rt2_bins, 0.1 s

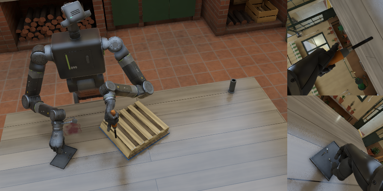R 416 -182 21, 4 -1 -100, 97 -25 4, 3, tips 17 34 107, 19 60 108, 6 43 74, -10 40 66, -22 39 59. L 522 181 283, 70 64 -33, -65 75 7, 0, tips 66 -96 78, 22 -30 71, 6 -28 60, -11 -27 54, -28 -39 68. Base. Camera 1530 158 1415, -72 11 -68, 18 98 -4

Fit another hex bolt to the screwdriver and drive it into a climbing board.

0 127 129 128 128 127 101 247 128 128 128 128 128 128 128 128 128 128 128 128 128 128 128 128 128 128 128 128 128 255 128 128 128 128 128 128 128 128 128 128 128 128 128 128 128 128 128 128
